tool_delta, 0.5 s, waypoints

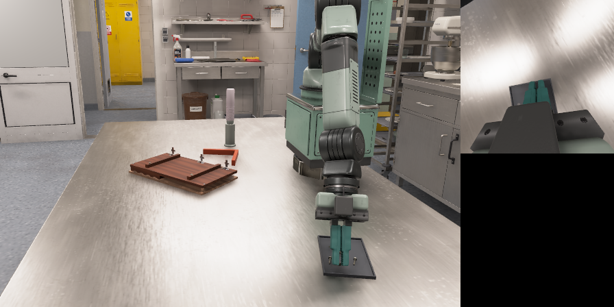R 211 415 680, -7 86 -50, -99 0 15, 6. Camera 443, 0 29 96, 100 0 0

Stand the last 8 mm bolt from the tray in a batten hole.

R463499474515499473499
